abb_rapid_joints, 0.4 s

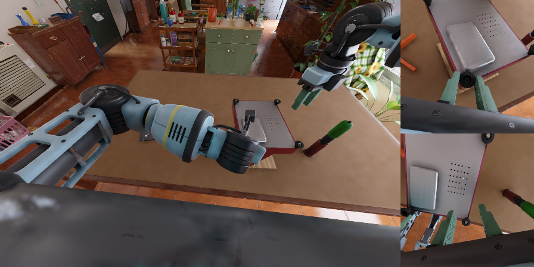R joints 142 41 -124 87 -66 80 7, 541 -292 311, -1 0 -100, 50 -86 0, 42. L joints 102 4 -96 113 35 -81 84, 429 -124 213, 61 -35 -72, -50 -87 0, 28. Torso joints 456. Base. Camera 157 8 604, 60 6 -79, 11 -99 0
T_ROB_R: MoveAbsJ [141.9,41.3,-123.7,87.4,-66.0,80.5,6.8], vmax, fine, tool0;
T_ROB_R: g_MoveTo 42.1;
T_ROB_L: MoveAbsJ [102.0,4.3,-96.0,112.8,35.5,-80.6,84.0], vmax, fine, tool0;
T_ROB_L: g_MoveTo 28.2;
Set_torso [456.4];
Set_base [0.0,0.0,0.0];

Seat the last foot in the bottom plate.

T_ROB_L: MoveAbsJ [102.3,3.6,-96.8,112.4,35.5,-81.7,83.4], vmax, fine, tool0;
T_ROB_L: g_MoveTo 25.2;
